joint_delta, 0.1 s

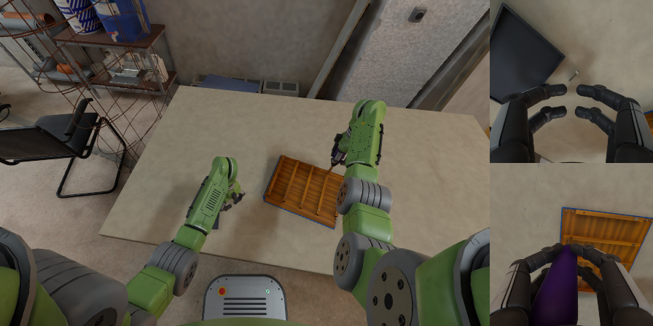R joints 21 25 34 40 138 124 -48, 588 -385 903, 0 1 -100, -96 27 1, 8, tips 20 -19 145, 18 6 145, -18 6 145, -18 -20 145. L joints -19 -11 45 58 144 114 -70, 448 62 784, -3 -2 -100, 62 -78 0, 12, tips 19 14 130, 18 -14 130, -18 -14 130, -18 13 130. Torso joints 761. Base. Head 0 56. Camera 103 0 1596, 56 0 -83, 0 -100 0

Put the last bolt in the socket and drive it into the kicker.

R500495515501490518490492t498516493i501476486m501477486r501526488 L500500500500500501500501t500499500i500500500m500501500r500500500 B500500500
